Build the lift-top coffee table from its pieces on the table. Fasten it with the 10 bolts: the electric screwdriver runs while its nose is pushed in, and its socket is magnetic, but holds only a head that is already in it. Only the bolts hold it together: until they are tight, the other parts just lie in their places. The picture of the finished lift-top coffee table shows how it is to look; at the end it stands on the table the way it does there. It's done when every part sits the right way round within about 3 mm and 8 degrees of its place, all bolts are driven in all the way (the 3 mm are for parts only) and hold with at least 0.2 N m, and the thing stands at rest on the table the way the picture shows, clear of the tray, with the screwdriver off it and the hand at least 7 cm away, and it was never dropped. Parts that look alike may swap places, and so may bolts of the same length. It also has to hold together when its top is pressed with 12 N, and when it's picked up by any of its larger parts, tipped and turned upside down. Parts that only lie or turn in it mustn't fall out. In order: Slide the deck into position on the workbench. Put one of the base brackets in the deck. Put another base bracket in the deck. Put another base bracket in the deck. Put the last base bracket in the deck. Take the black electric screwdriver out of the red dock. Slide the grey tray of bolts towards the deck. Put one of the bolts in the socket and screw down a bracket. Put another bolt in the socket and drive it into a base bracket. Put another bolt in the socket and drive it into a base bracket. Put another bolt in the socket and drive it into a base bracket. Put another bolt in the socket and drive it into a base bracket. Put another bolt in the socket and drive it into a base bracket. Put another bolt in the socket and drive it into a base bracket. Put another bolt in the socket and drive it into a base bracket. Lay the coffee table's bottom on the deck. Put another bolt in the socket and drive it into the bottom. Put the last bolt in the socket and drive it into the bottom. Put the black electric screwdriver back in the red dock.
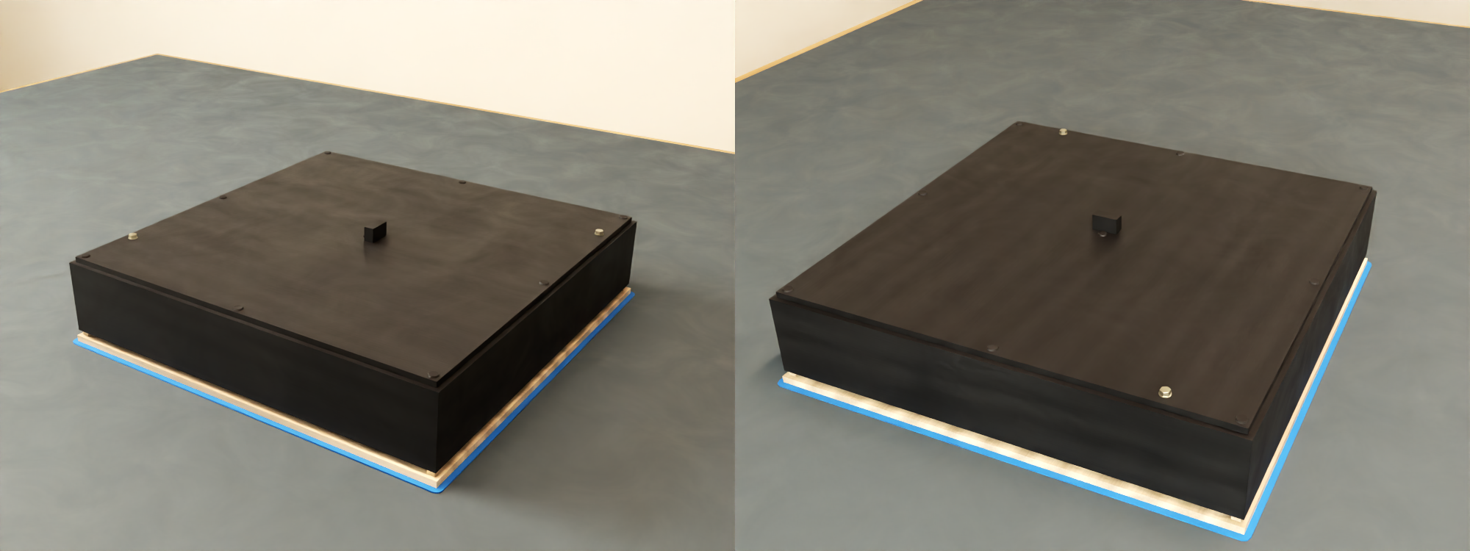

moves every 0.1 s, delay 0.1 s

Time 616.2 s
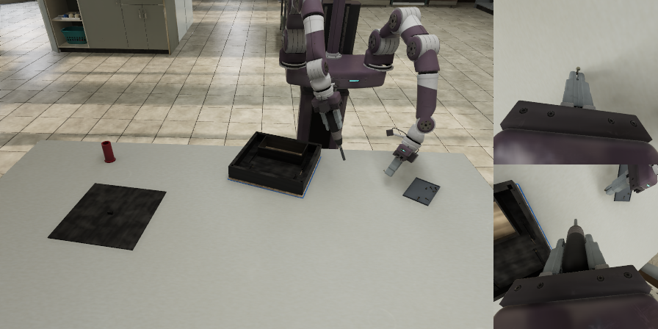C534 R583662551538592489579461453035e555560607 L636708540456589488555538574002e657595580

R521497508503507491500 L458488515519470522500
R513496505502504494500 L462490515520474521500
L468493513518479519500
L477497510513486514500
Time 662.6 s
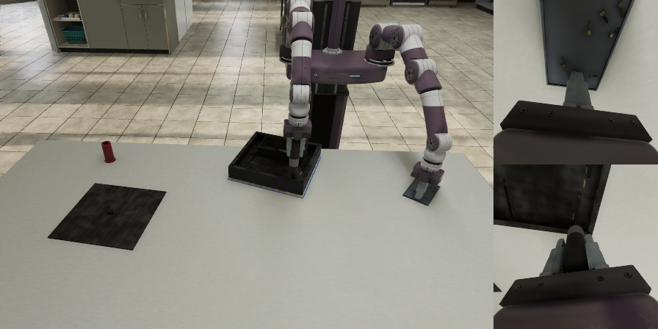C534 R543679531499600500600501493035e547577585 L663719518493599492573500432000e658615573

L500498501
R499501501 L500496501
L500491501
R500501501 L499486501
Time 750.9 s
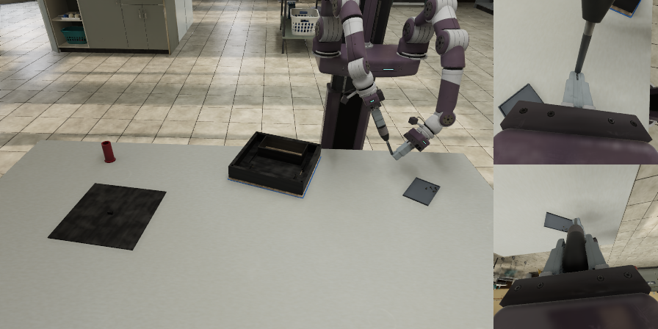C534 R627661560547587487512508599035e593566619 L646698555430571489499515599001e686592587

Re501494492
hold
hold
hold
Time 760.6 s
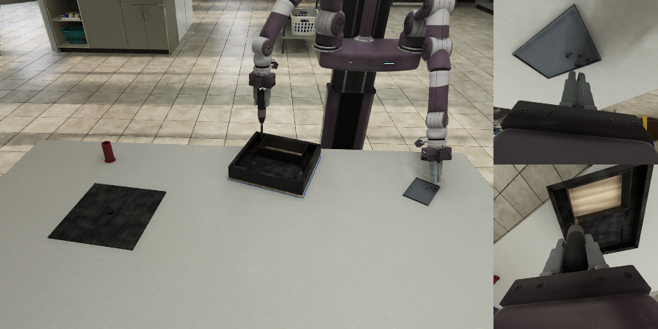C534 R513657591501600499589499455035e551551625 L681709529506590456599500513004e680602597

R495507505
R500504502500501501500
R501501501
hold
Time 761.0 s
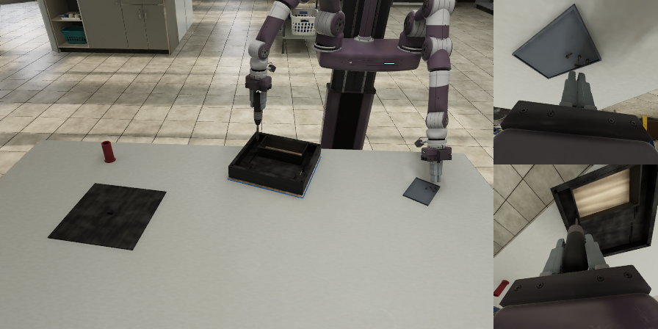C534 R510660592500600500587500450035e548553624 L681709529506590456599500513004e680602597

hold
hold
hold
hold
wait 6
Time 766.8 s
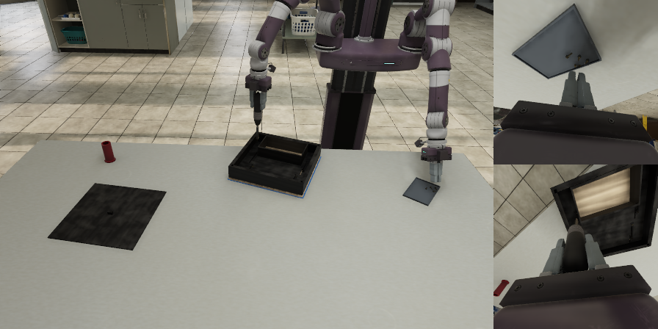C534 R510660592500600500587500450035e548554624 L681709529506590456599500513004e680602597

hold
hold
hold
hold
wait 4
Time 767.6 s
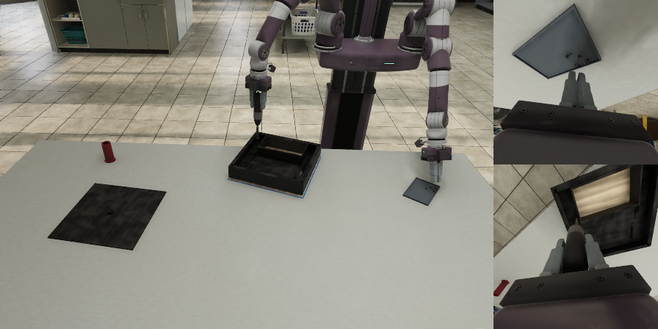C534 R510660592500600500587500450035e548554624 L681709529506590456599500513004e680602597

hold
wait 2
R502500501
R503503501
R504508501
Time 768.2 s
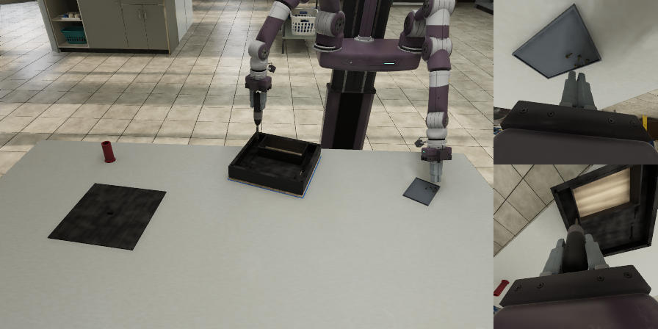C534 R510660592500600500587500450035e548554624 L681709529506590456599500513004e680602597

R504514501
R503518501
R502520501
R502518501 L501501501
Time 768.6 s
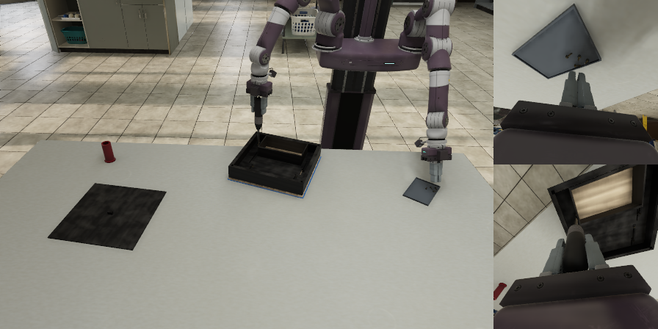C534 R511667592500600500587500450035e547558622 L681709529506590456599500513004e680602597

R503515501 L501505501
R503510501 L502510500500499500500
R502505501 L502514500500498500500
R501501501 L502515500
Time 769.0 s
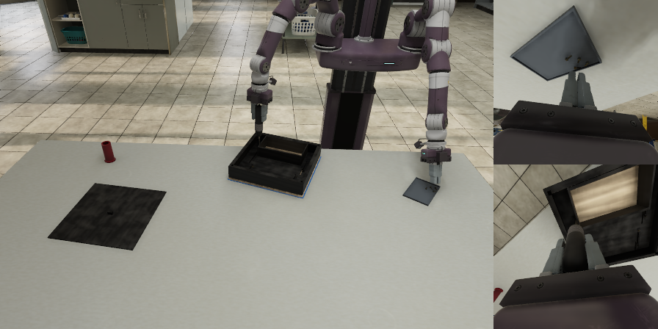C534 R512674592500600500587500450035e545562621 L681711529506590456599500513004e680604597

R501499501 L501511501e500510496
R501499501 L501507501
R501499501 L501506501
R501499501 L501506501
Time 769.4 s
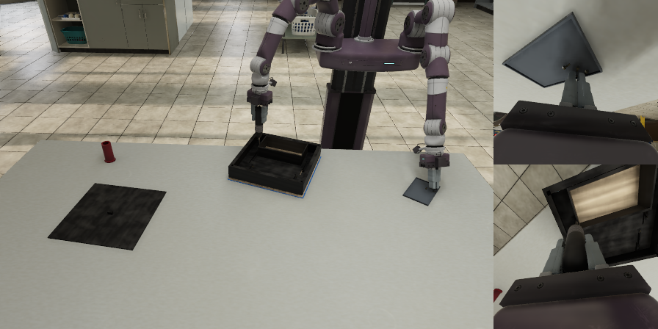C534 R512675592500600500587500450035e545563620 L681716529507590456599500515004e680609596

L501504501
hold
hold
hold
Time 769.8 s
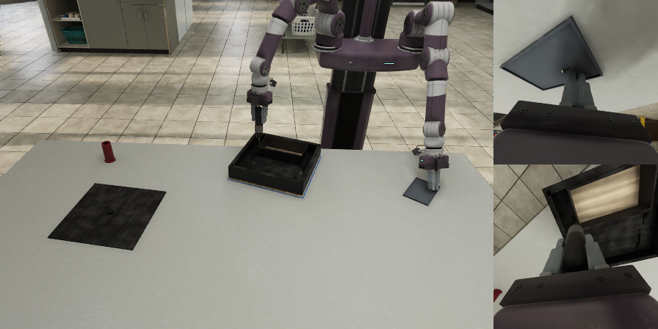C534 R512676592500600500587500450035e545564620 L681718529507590456599500515004e680611596

hold
R501498501
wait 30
L501501501500500500495
R501499501
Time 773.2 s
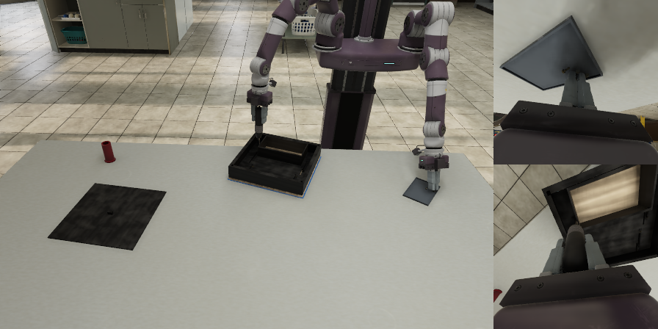C534 R512676592500600500587500450035e545564620 L681718529507590456599500515003e680611596

R501500500 L501500501
R502500500
R502500501
R501501501 L501499501
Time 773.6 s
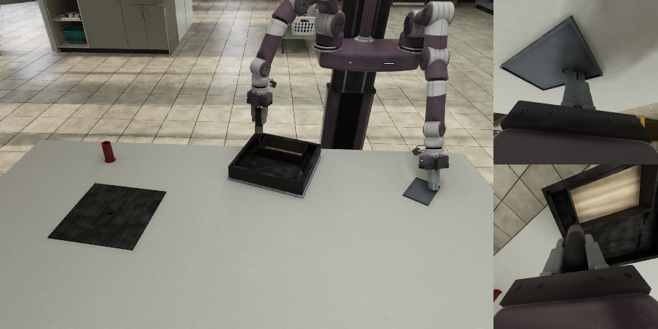C534 R512677592500600500587501450035e545564620 L681718529507590456599500515002e680611596

R501501501 L501497501
R501503501 L500495500
R501503501 L499493500
R501503501 L497494500
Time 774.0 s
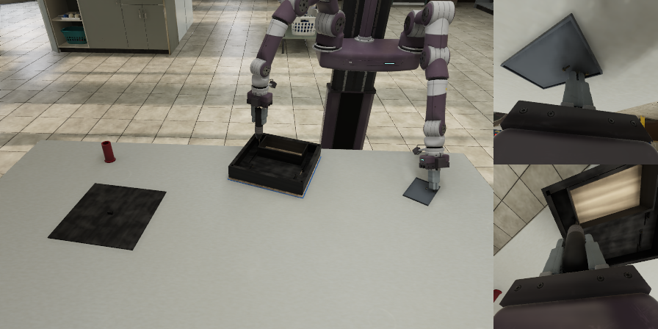C534 R512677592500600500587500450035e544565620 L681717529507590456599500515002e680609596

L494496498
L492499496
R501503501 L491500495
L491499495
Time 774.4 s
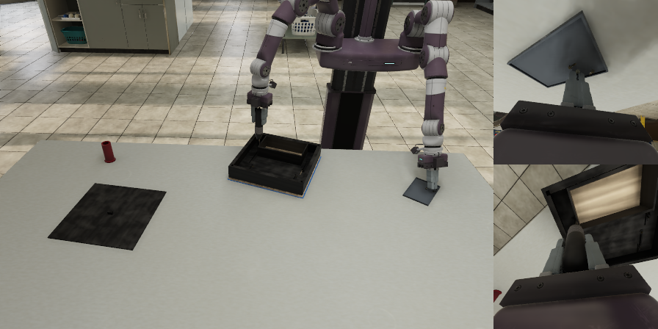C534 R512677592500600500587500450035e544565620 L679716527507590456599500515002e678609595

L491499496
L491500495
L491502496
L494502497
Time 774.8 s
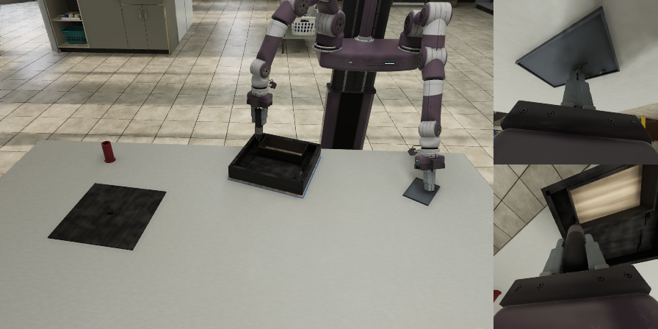C534 R512678592500600500587500450035e544565620 L674716525507590456599500515002e676610593

L498503499
L500503500
R501503501 L500502500500500501515
L500500500500500501505
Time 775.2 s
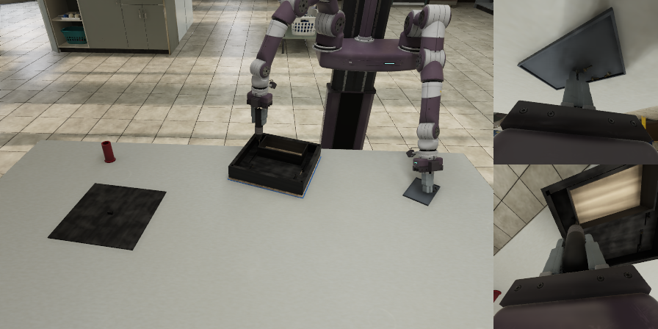C534 R512678592500600500587500450035e544565620 L674718524506590456599500515002e675612593

L501499501500500500500
L501500500504500500500
L500501500510500502500
R501503501 L501501500515500502500
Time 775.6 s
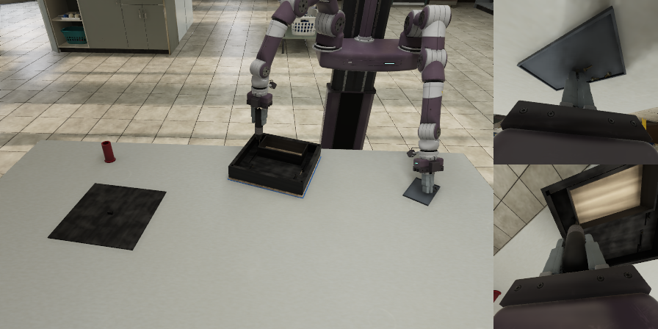C534 R512678592500600500587500450035e544566620 L674718524506591460599500515004e675611591

L502501501516500502500
L501501502516500502500
L500501501516500503500
L499501501511500503500
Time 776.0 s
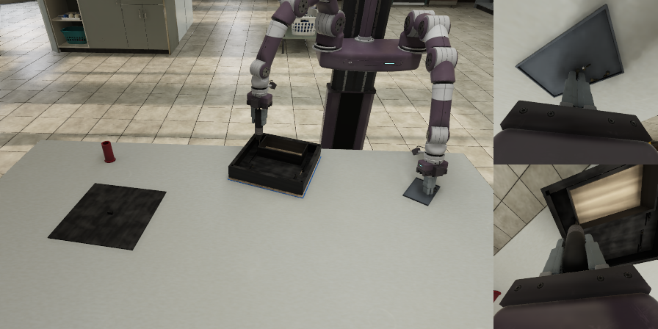C534 R512678592500600501587500450035e544566620 L674719525503598482599499515004e676605576

hold
hold
R501503501 L500499500500500500495
hold
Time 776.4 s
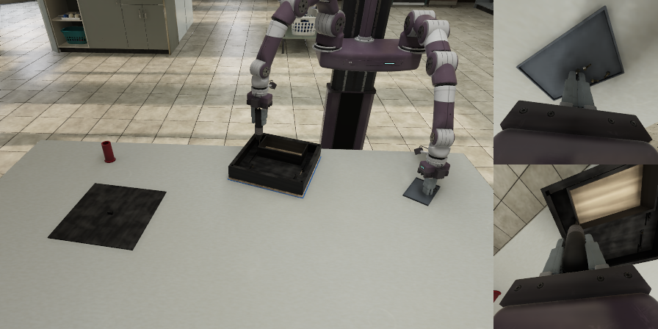C534 R512678592500600500587500450035e544566620 L674719525501599489599500515003e677608575

hold
hold
hold
hold
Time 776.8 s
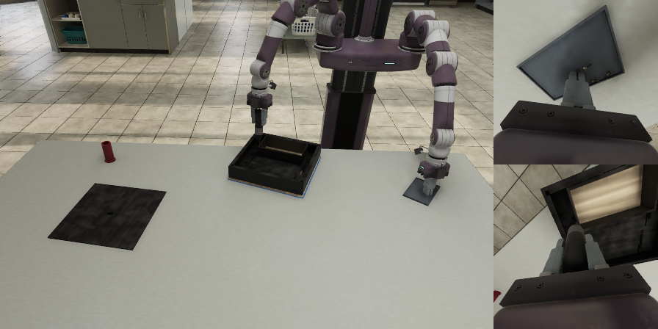C534 R512678592500600500587500450035e544566620 L674719524501599489599500515002e677609575

L501497501
L501493501
R501502501 L500489501
L500484500
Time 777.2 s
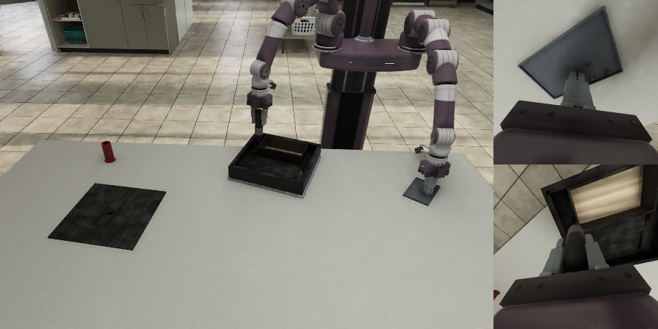C534 R512678592500600500587500451035e544566620 L674717524501599489599500515002e677606575

L500480501
L500479501
L500481501
L500487500
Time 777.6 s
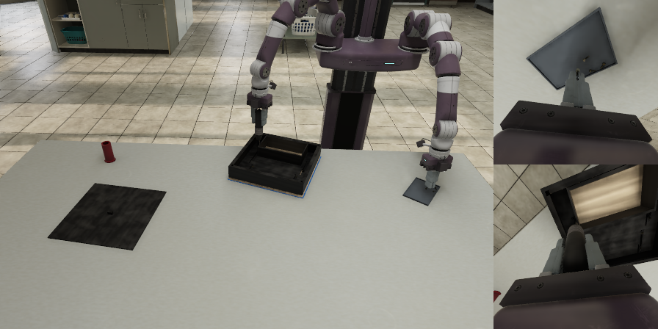C534 R512678592500600500587500450035e544566620 L674710525501599489599500515002e676599574

hold
R501500501
R501498501
R501495501
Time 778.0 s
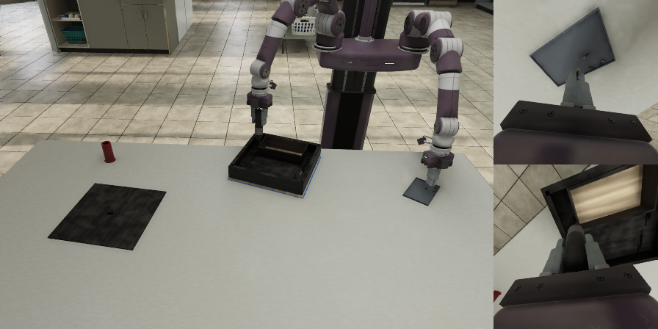C534 R512678592500600500587500450035e544566620 L674708524501599489599500515002e676596574

R501490501
R500482501 L501498501
R500474501
R501467502
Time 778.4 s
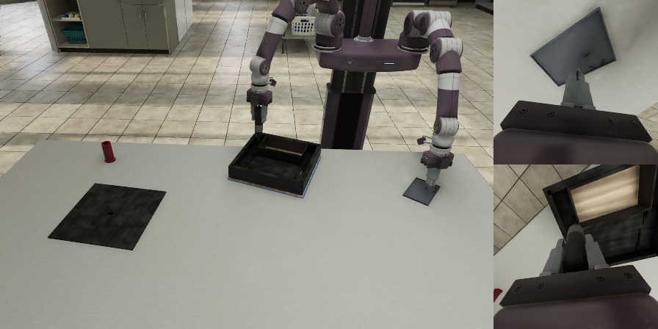C534 R511674592500600500587500450035e545563621 L673708524501599489599500515002e676596574

R502461502
R501463501
R501472500
R500483500
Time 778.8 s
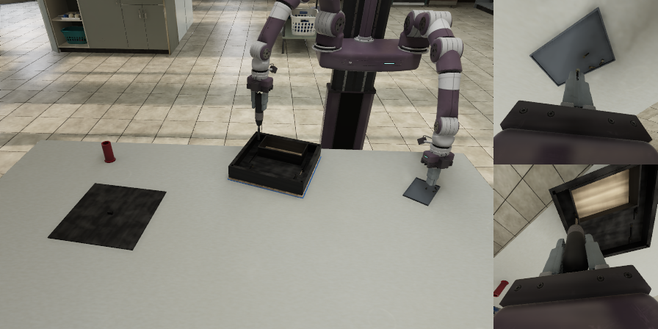C534 R512660593500600500587500450035e549553624 L674707524501599489599500515002e676596574

R500492501
hold
hold
hold
hold
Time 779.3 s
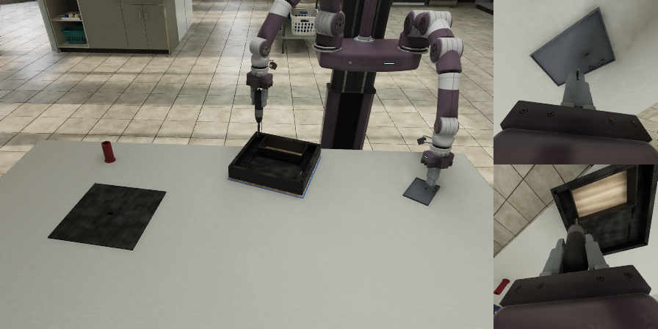C534 R511657593500600500587500450035e549551625 L674708524501599489599500515002e676596574

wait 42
R502497501 L500499502
R506497498499501500500 L498497505500496503500
R512496495 L494495510501491506500
R523493490497503499500 L488489518503482513500
R533491486495504498500 L482484527506474519500
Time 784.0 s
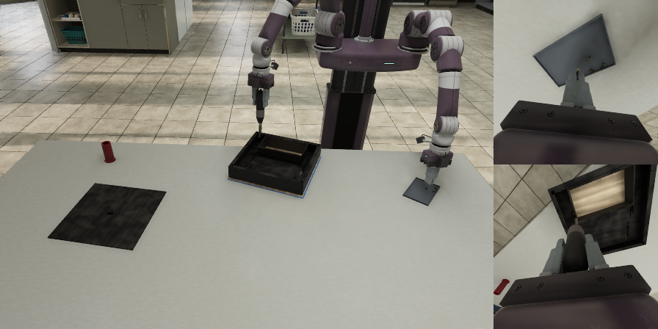C534 R514657591500600499586500449035e552549624 L671706527497599490597506524002e677592574

R542489483495504497500 L479477530508468524500
R547489481496504495500 L476472532510465526500e515471506
R549488479496504494500e522493498 L475466531511464528500
R549488480496503494500 L476463528510465528500
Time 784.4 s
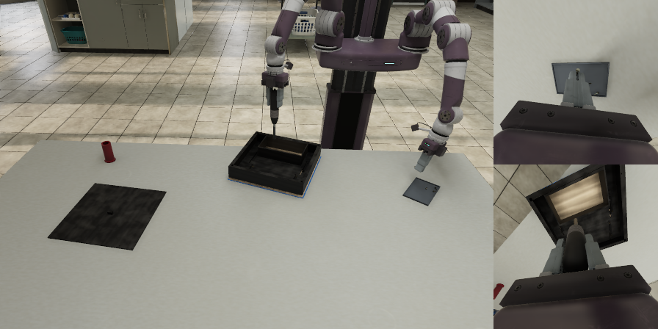C534 R529654584504600493583493445035e559545624 L663698538472596493575526561002e681583576

R552488482496502494500 L479460528512466528500
R552485482495502494500 L482455525513468528500
R553488484495501493500 L485463521514473525500
R555487485496501492500 L488472515512479521500
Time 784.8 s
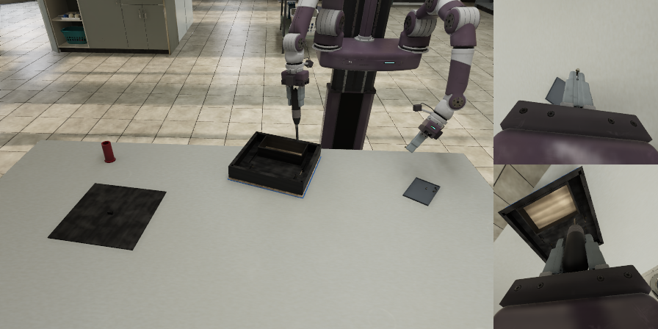C534 R550649576511599487580484442035e568542624 L654682549443581487525533591002e687571583

R557487486497500492500 L492485510509488514500
R557486487496500492500e518489497 L496495505504494507500
R558485488496499492500 L498499503502498503500
R557485489496499492500 L500499501
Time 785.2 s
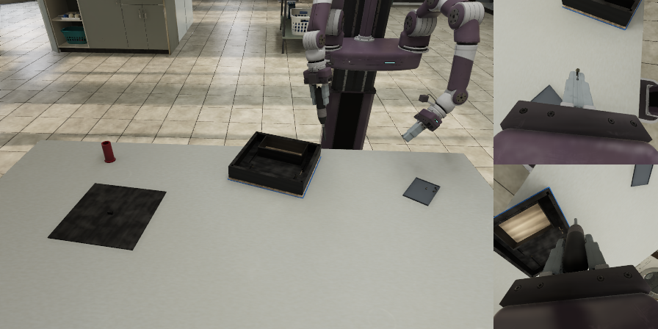C534 R573645569520596482578473443035e577539624 L651675553431570483500523597002e690569584

R559486492497498491500e517493497
R560485493497498490500
R558484494498498490500
R558483496499498490500
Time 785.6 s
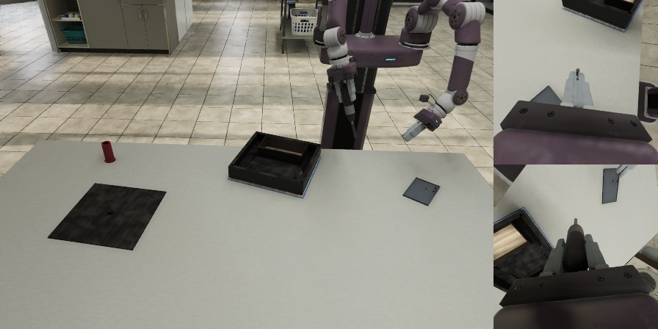C534 R596640565531593478575462446035e584535623 L651675553430570483499522597002e690569583

R555482498500498490500
R551484500501498491500
R539487501502498493500
R524490501502499495500
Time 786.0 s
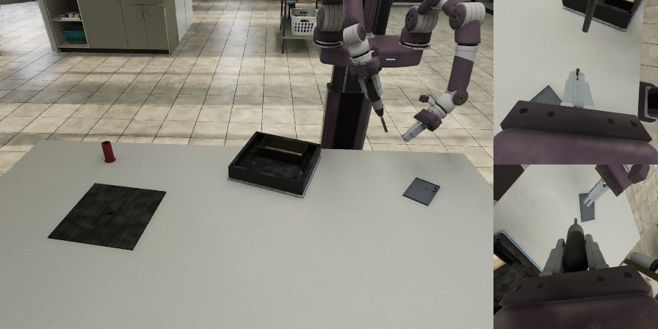C534 R619634563543588479571453448035e591534624 L651675553430570483499522597002e690569583

R512494500
R504496500500500498500
hold
R499498502
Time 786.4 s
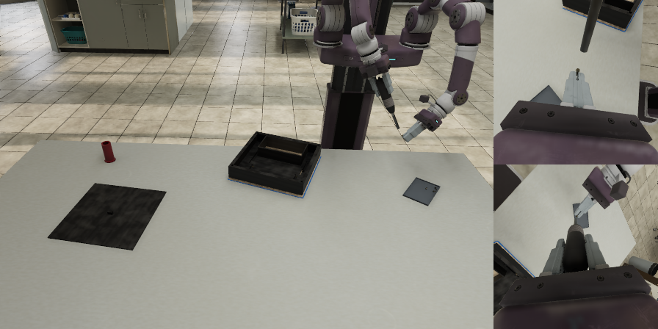C534 R626632563547586481570451447035e593534623 L651675553430570483499522597002e690569583

hold
hold
hold
R500501501 L500502501
R500507501e500510499 L500509501
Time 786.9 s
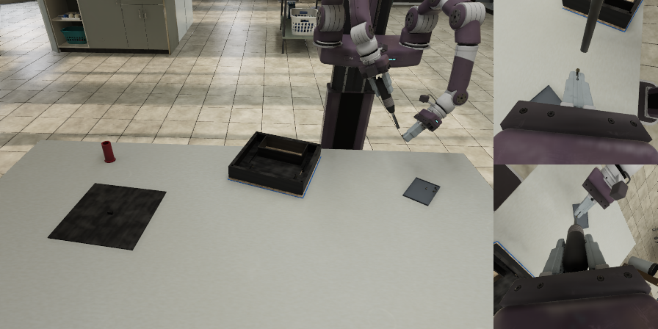C534 R626632563547586481569451447035e592534623 L651675553430570483499522597002e690569583

R500515501e500518500 L500516501
R499522502e499525501 L499522501
R499526501499500499500e499529501 L499526501
R499530501e500533500 L500531501
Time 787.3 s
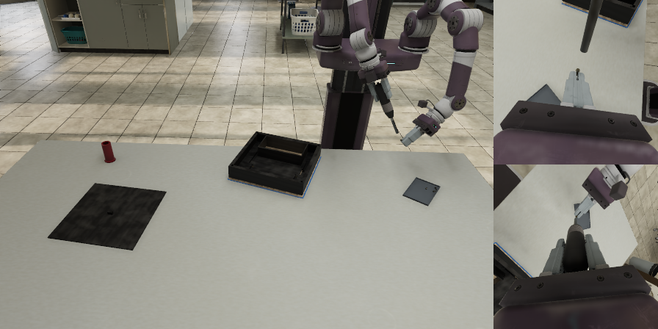C534 R626639563547586481569451447035e593540623 L651682553430570483499522597002e690576583

R500531501e500534500 L500533501e500535501
R500530501e500533500 L500532501
R499528502e500531500 L500529502
R499524502e500526500 L500525502
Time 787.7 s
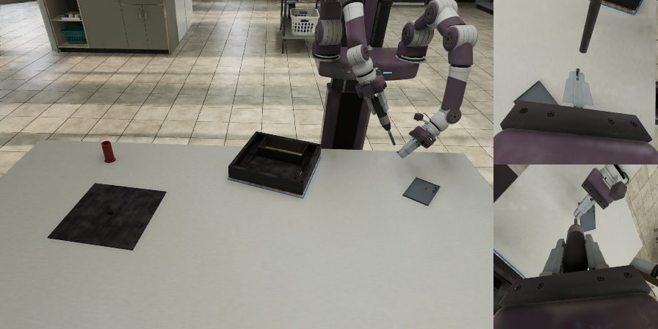C534 R626652563547586481569450448035e592554623 L651695553430569484499522597002e690589583

R499517501e500520500 L500519501
R500510501 L500511501
hold
hold
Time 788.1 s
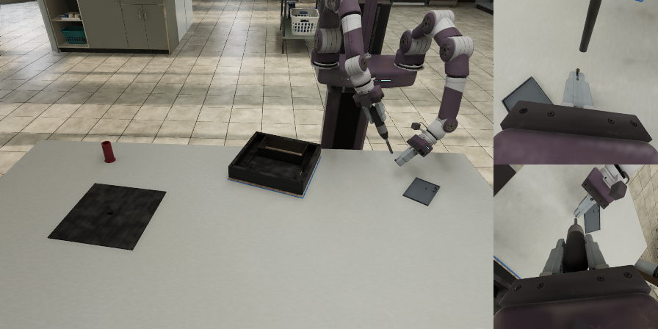C534 R626661563547586481569450448035e592563623 L651704553430570483499522597002e690598583

hold
hold
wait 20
L499499501
L497496501
